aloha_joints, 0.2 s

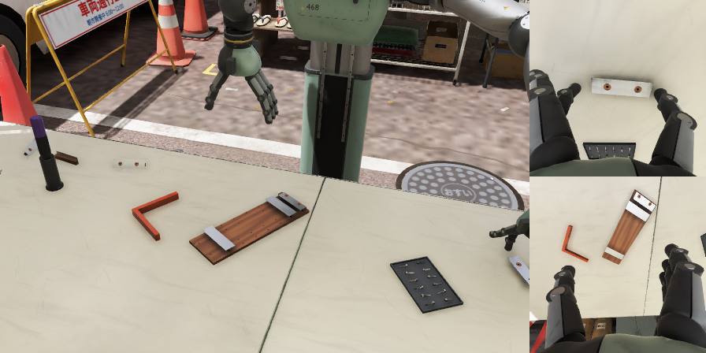R joints 114 21 -107 86 -84 23 63, 576 -115 319, 0 0 -100, 0 100 0, 126, tips 0 -75 145, 23 74 147, 0 74 147, -23 74 147. L joints 83 48 -122 48 -58 20 -56, 567 557 29, -1 -1 -100, 89 46 -1, 110, tips 0 65 145, 23 -98 133, 0 -63 147, -23 -98 133. Torso joints 759. Base. Camera 1524 232 808, -80 -24 -56, -30 96 1
[1.449, 0.846, -2.123, 0.835, -1.016, 0.354, -0.982, 0.88, 0.000, 0.065, 0.145, 0.023, -0.098, 0.133, 0.000, -0.063, 0.147, -0.023, -0.098, 0.133, 1.989, 0.365, -1.866, 1.495, -1.464, 0.396, 1.094, 1.00, 0.000, -0.075, 0.145, 0.023, 0.074, 0.147, 0.000, 0.074, 0.147, -0.023, 0.074, 0.147, 0.759, 0.000, 0.000, 0.000]

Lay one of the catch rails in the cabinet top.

[1.422, 0.816, -2.131, 0.771, -0.994, 0.384, -1.002, 0.87, 0.000, 0.065, 0.145, 0.023, -0.102, 0.129, 0.000, -0.063, 0.147, -0.023, -0.102, 0.129, 1.990, 0.365, -1.866, 1.496, -1.464, 0.396, 1.095, 1.00, 0.000, -0.075, 0.145, 0.023, 0.074, 0.147, 0.000, 0.074, 0.147, -0.023, 0.074, 0.147, 0.759, 0.000, 0.000, 0.000]
